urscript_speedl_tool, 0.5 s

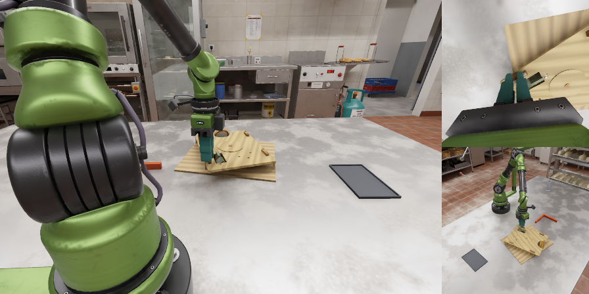R -40 255 491, 0 100 -1, 19 1 98, 11. Camera 314, -1 43 90, 100 1 0

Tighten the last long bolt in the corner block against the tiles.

speedl(in_tool([-0.001, -0.007, -0.002, 0.00, -0.01, -1.07]), a=5)
rq_move(225)
